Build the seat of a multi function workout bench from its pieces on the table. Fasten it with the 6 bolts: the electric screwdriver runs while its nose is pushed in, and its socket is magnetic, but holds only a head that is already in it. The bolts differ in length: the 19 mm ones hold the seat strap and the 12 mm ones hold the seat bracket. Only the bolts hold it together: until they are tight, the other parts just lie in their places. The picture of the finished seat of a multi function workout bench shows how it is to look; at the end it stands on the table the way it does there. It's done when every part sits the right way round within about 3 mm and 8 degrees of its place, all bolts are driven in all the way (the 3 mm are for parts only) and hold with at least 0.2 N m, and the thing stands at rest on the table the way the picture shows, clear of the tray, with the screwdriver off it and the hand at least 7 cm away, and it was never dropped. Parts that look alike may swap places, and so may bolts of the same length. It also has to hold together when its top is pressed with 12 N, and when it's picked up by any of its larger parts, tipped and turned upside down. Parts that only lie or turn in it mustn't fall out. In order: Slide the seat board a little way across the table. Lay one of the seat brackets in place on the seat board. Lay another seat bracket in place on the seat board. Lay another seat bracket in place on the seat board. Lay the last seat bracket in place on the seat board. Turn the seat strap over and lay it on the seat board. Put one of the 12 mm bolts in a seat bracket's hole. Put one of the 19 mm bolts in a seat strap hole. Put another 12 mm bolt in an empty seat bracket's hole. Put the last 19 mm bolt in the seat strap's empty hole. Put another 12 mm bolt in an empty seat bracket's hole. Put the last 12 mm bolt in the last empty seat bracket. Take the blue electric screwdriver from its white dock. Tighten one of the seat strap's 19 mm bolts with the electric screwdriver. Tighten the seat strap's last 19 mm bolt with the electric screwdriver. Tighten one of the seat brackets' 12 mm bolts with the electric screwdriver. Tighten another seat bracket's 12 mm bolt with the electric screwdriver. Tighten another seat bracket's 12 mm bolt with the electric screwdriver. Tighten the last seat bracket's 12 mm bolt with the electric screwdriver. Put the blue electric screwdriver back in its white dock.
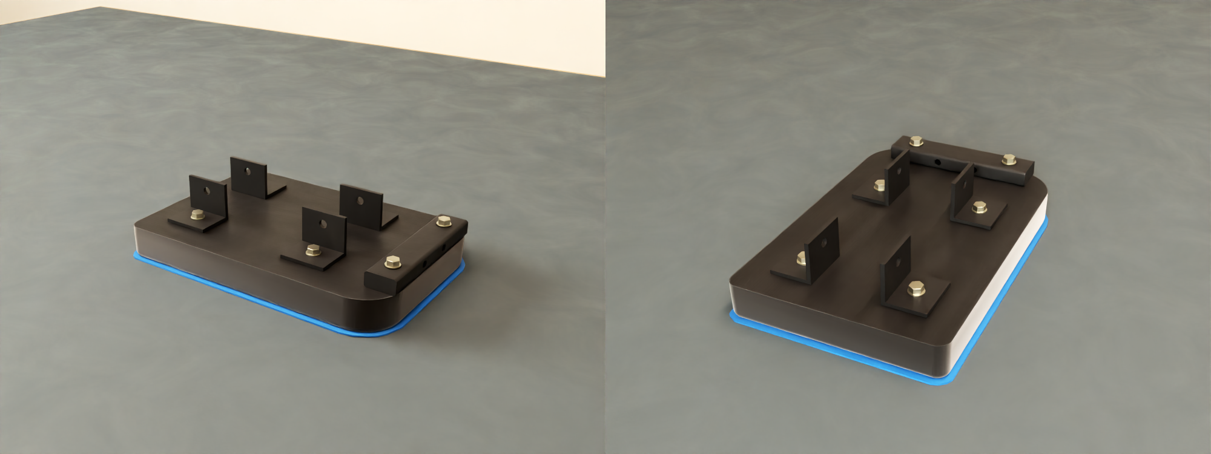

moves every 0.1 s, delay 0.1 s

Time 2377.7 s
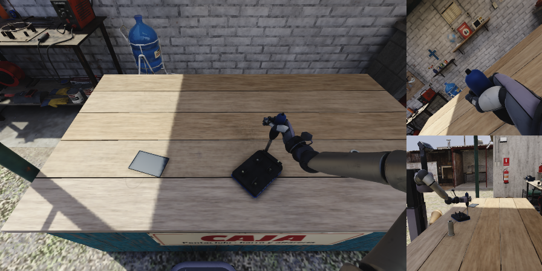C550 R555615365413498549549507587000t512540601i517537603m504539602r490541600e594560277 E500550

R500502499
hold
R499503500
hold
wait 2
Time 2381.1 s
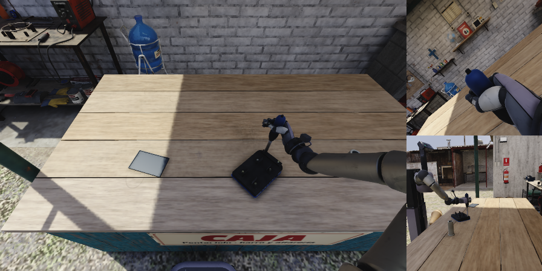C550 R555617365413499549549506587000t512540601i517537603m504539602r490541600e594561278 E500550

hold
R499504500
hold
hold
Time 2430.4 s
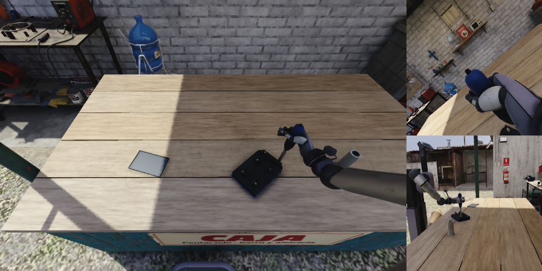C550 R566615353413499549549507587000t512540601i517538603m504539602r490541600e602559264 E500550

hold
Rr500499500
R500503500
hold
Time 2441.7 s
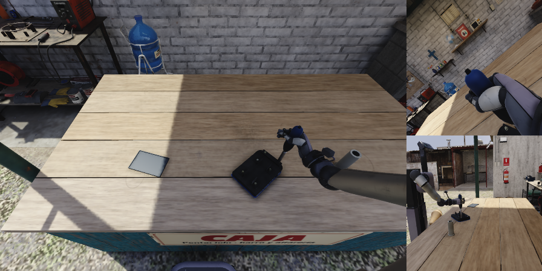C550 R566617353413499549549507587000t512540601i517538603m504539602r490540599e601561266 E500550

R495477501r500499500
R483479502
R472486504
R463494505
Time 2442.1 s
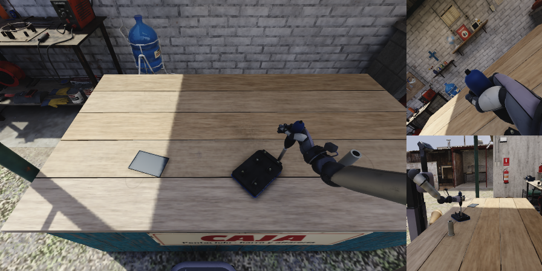C550 R563611353413498549549508587000t512540601i517538603m504539602r490540600e602558262 E500550

R461500506r500499500
R465501506
R471501505
R477500504r500499500
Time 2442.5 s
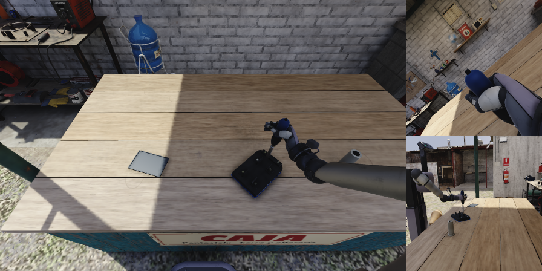C550 R551610355413498549549508587000t512540601i517538603m504539602r490539600e599558268 E500550

R483500502
R488499502r501498499
R491499501
R493499501
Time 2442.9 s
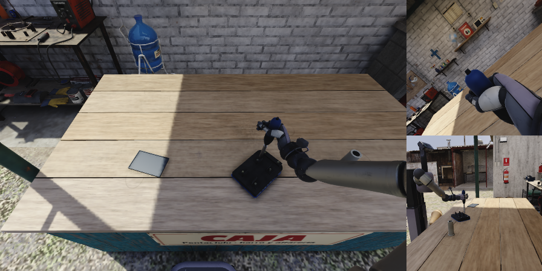C550 R546611356413498549548507587000t512540601i517538603m504539602r491538599e597557271 E500550

R495499500
hold
hold
hold
hold
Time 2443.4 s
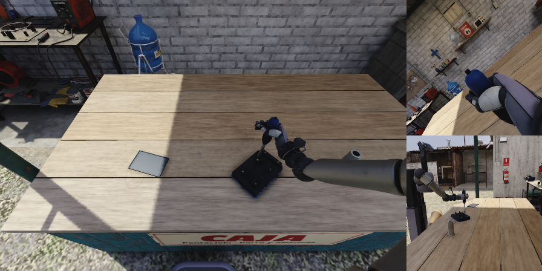C550 R545611356413498549548508587000t512540601i517537603m504539602r491537598e597557272 E500550

Ri498477484
hold
hold
Rr500499499
hold
hold
hold
hold
hold
hold
hold
hold
hold
hold
Rr500499499
hold
Rt512523487
hold
hold
hold
hold
hold
hold
hold
hold
hold
hold
hold
Ri498478485
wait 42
Rt512523486
hold
hold
Ri498477484
hold
hold
hold
hold
hold
hold
hold
hold
hold
hold
hold
hold
hold
hold
hold
hold
hold
hold
hold
hold
hold
hold
hold
hold
hold
hold
hold
hold
hold
hold
hold
hold
hold
Rr500501500
hold
hold
hold
hold
hold
hold
hold
hold
hold
hold
hold
hold
hold
hold
hold
hold
hold
hold
hold
hold
hold
hold
hold
hold
hold
hold
hold
hold
hold
hold
hold
hold
hold
hold
hold
hold
hold
hold
hold
hold
hold
R498499497502500499500
R498500494504500500500
R498500492505500500500
R498501492505500500500
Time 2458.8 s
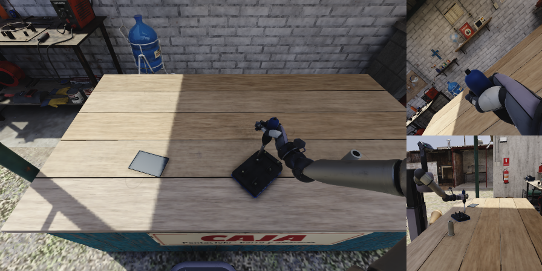C550 R545611356413497549548506587000t512540601i517537603m504539602r491537598e597558272 E500550

R499501492
R499503492503500499500
R499503492503500499500
R499503493503500499500
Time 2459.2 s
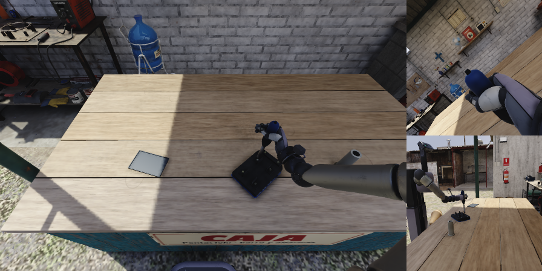C550 R545612353413495549549502587000t512540601i517537603m504539602r491537598e598560272 E500550

R499503494503500500500
R499503494503500500500
R500503494504500500500
R500503494504500499500
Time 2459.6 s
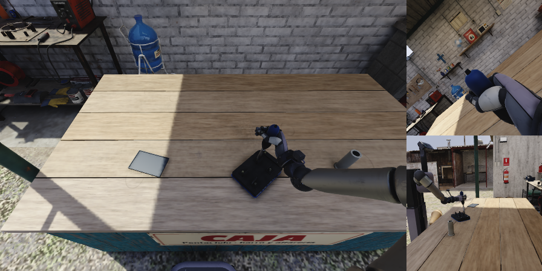C550 R545613351413493548549498587000t512540601i517537603m504539602r491537598e598562272 E500550

R500504495
R499504497
R498503499
R498503499
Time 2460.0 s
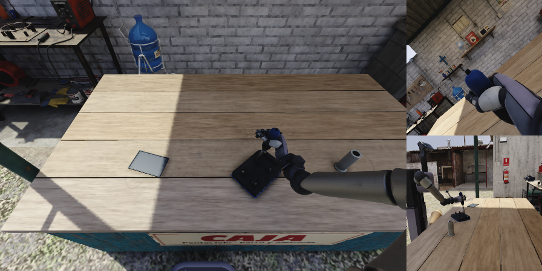C550 R545614350413491548549496587000t512540601i517537603m504539602r491537598e598563272 E500550

R498502500
R498503499
R499502500
R499502500
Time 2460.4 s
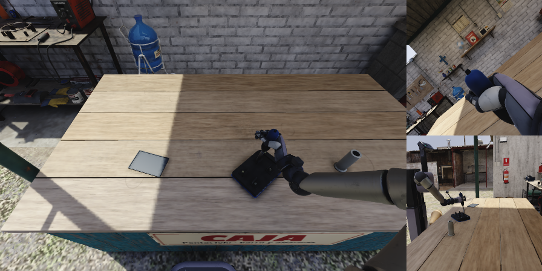C550 R545616350413491548549496587000t512540601i517537603m504539602r491537598e597564273 E500550

R499502500
hold
R499502500
hold
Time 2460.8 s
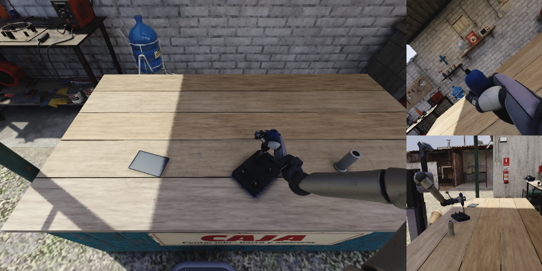C550 R545616350413492548549495587000t512540601i517537603m504539602r491537598e597564274 E500550

R500503500
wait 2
R499503501499500500500
R499503502498500501500
R499503504497500501500
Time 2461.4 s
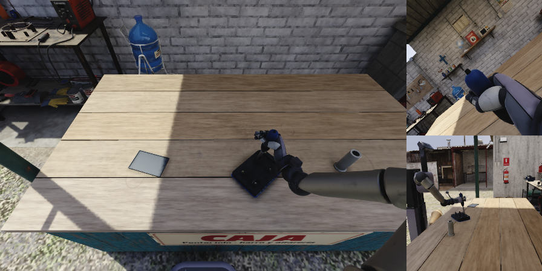C550 R545617351413492548549496587000t512540601i517537603m504539602r491538598e597564275 E500550

R499502505497500501500
R499502505497500500500
R499502505496500500500
R499502505496500500500
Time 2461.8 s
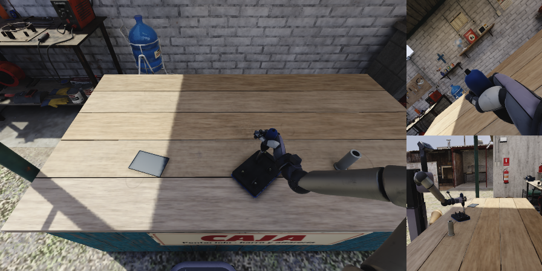C550 R545617352413494549549499587000t512540601i517537603m504539602r491538598e596563275 E500550

R500502505496500501500
R500503505496500501500
R500503505
R500504505496500500500
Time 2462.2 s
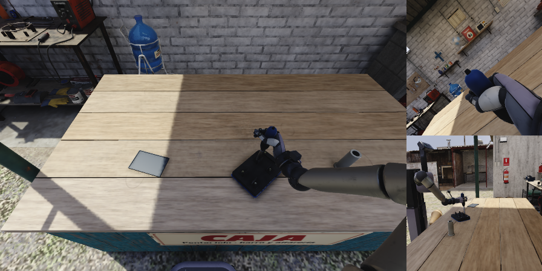C550 R545617354413495549549502587000t512540601i517537603m504539602r491538598e596563275 E500550

R500504505496500500500
R500504505496500500500
R500504505496500501500
hold
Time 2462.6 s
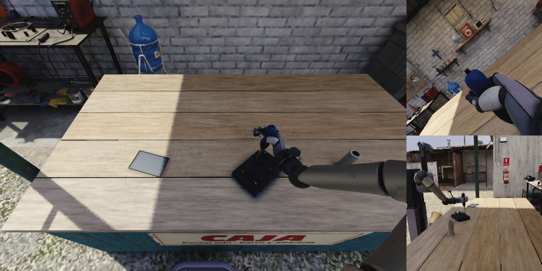C550 R545618356413498549549505587000t512540601i517537603m504539602r491538598e595562276 E500550

hold
R499503501
hold
R499504500
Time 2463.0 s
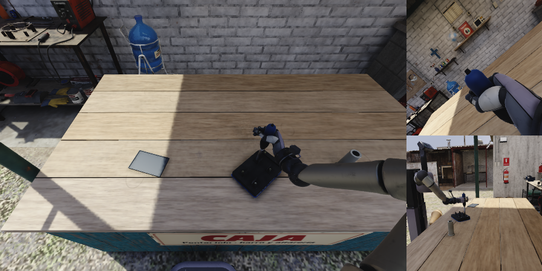C550 R545618356413498549549507587000t512540601i517537603m504539602r491538598e595561277 E500550

hold
hold
R500504500
hold
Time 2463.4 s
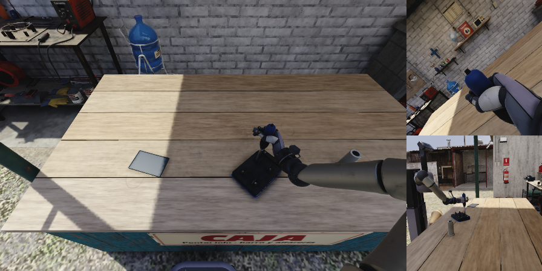C550 R545618356413498549549507587000t512540601i517537603m504539602r491538598e595562277 E500550

hold
R499504499
hold
R499504499
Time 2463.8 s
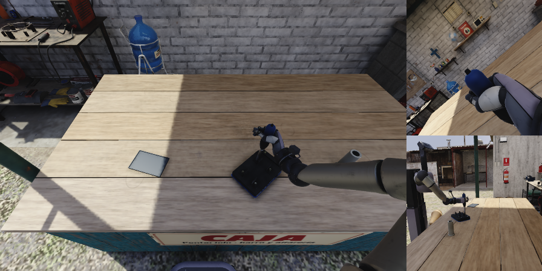C550 R545619356413498549549507587000t512540601i517537603m504539602r491538598e595562277 E500550

hold
hold
R499504500
hold
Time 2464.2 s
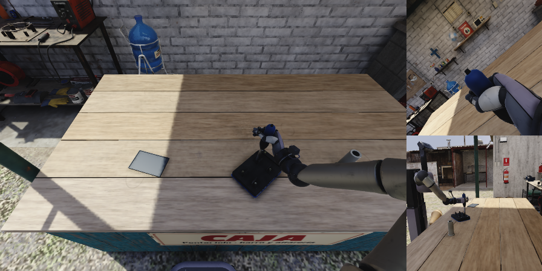C550 R545619357413498549549507587000t512540601i517537603m504539602r491538598e595562277 E500550

hold
hold
hold
hold
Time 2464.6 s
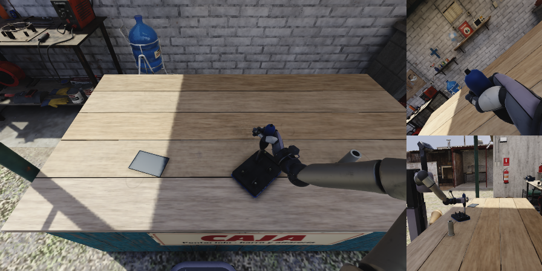C550 R545619357413498549549507587000t512540601i517537603m504539602r491538598e595562277 E500550

hold
hold
hold
hold
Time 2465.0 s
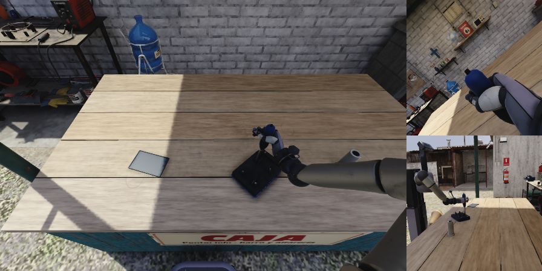C550 R545619357413498549549507587000t512540601i517537603m504539602r491538598e595562277 E500550

hold
Rt512523487i498478485
Ri498477484
hold
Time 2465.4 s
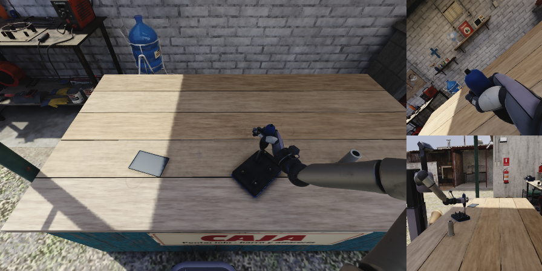C550 R545619357413498549548507587000t512540601i517537603m504539602r491538598e595562277 E500550

Ri498478485
hold
hold
hold
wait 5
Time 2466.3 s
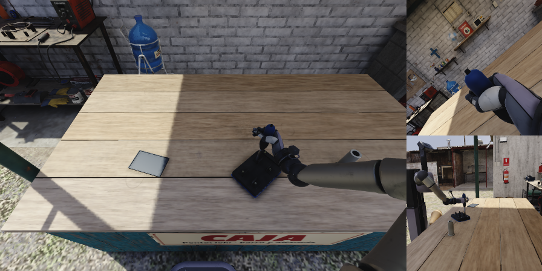C550 R545619357413498549549507587000t512540601i517538603m504539602r491538598e595562277 E500550

hold
hold
hold
hold
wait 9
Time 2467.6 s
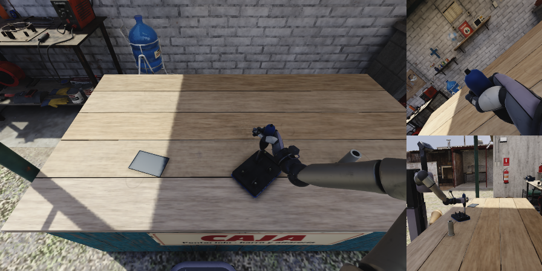C550 R545619357413498549549507587000t512540601i517538603m504539602r491538598e595562277 E500550

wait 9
Rr500501500
hold
hold
Ri498477484r499503503
hold
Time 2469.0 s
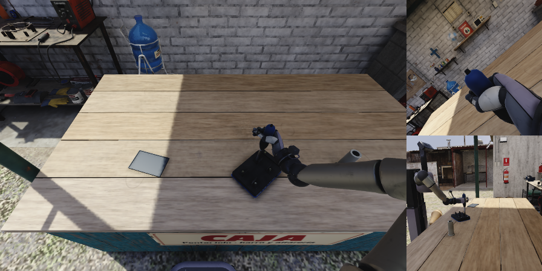C550 R545619357413498549549507587000t512540601i517538603m504539602r491538598e595562277 E500550

hold
Rr500499500
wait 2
Rr500499500
hold
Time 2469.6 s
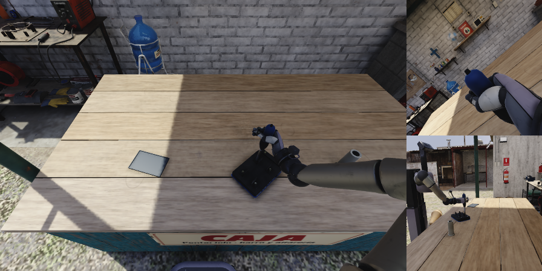C550 R545619357413498549549507587000t512540601i517537603m504539602r490540600e595562277 E500550

Rr500498499
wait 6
Rr501499500
hold
hold
Rr500499499
hold
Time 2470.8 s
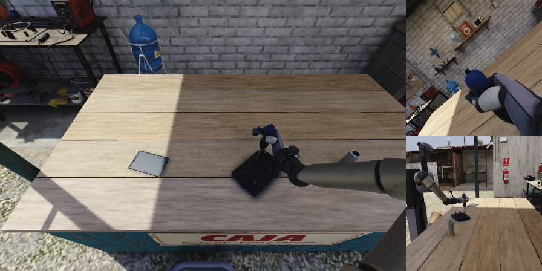C550 R545619357413498549549507587000t512540601i517537603m504539602r491537599e595562277 E500550

Rr500499499
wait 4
R500500499
R500494499
R500487499
R500480499
R495475496
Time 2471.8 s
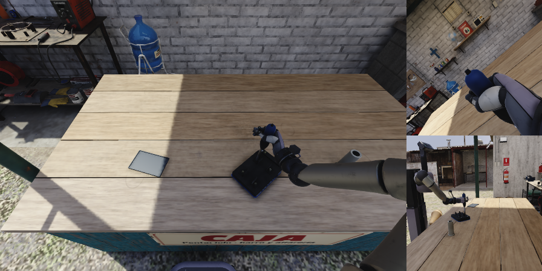C550 R545617356413498549549507587000t512540601i517537603m504539602r491537599e596560275 E500550

R487477488
R477483480
R470491475
R468496473r500499499
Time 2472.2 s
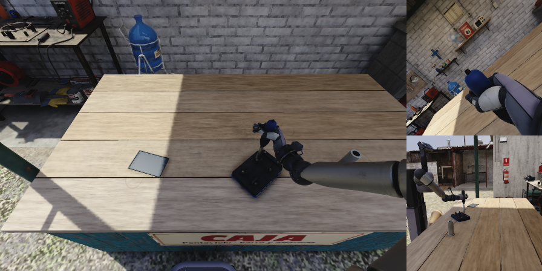C550 R542611353413497549549507587000t512540601i517537603m504539602r491537599e597558272 E500550

R470499475
R475500479
R480500485
R485500489
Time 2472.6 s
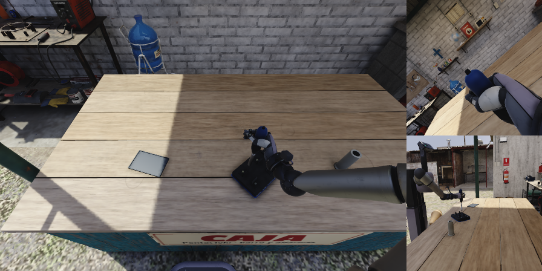C550 R532610345413497549549507587000t512540601i517537603m504539602r491537598e596557272 E500550

R489500493
R492499494
R494499496
R495499496
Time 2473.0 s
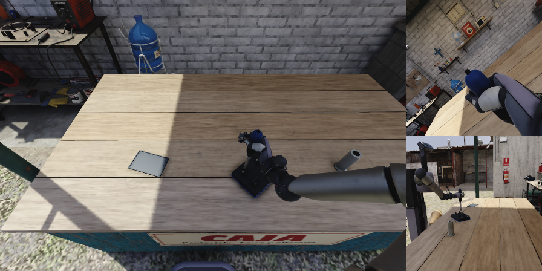C550 R529611342413497549549507587000t512540601i517537603m504539602r491537598e596557274 E500550

R497499498
hold
hold
hold
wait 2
